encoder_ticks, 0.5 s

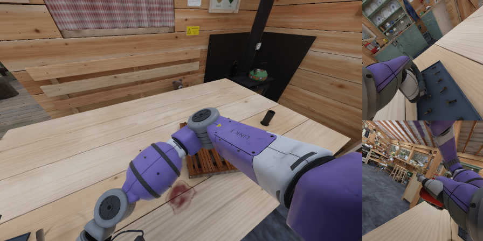R joints 99 11 -109 109 -43 19 110, 187 204 94, -41 43 -81, -34 75 57, 0, tips 67 94 79, 21 46 85, 5 41 79, -11 38 72. L joints 84 75 -92 112 31 -93 136, 387 468 -1, 2 16 -99, -10 -98 -16, 0, tips 18 -40 105, 19 -54 107, 7 -44 67, -10 -42 59. Torso joints 386. Base. Head -28 41. Camera 175 -39 513, 67 -35 -65, -46 -89 0
3173,2170,810,3290,1559,2260,3302,0,67,94,79,21,46,85,5,41,79,-11,38,72,3009,2903,999,3327,2400,993,3600,0,18,-40,105,19,-54,107,7,-44,67,-10,-42,59,386,0,0,2048,1733,2512

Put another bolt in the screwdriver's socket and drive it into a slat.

3179,2169,808,3295,1556,2254,3302,0,64,96,79,21,44,78,6,43,71,-11,39,65,3018,2916,1010,3345,2408,978,3589,0,18,-43,104,20,-49,105,7,-44,65,-10,-42,58,386,0,0,2048,1734,2513
